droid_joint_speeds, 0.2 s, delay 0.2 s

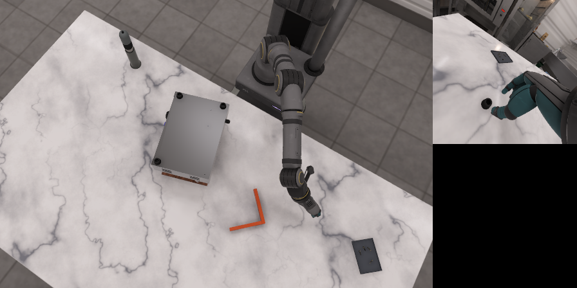R joints -37 51 -8 53 43 52 -51, 512 418 815, -11 10 -99, 38 92 5, 21, tips 13 16 105, 13 63 105, 5 37 62. Torso joints 378. Base. Camera 843 228 2072, -27 -17 -95, -54 84 0

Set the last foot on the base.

[0.00, 0.01, 0.01, 0.03, -0.02, -0.04, -0.09, 0.74, 0.000, 0.000, 0.000, 0.000, 0.000, 0.000, 0.000, 0.000, 0.000, 0.000, 0.000, 0.000, 0.00]
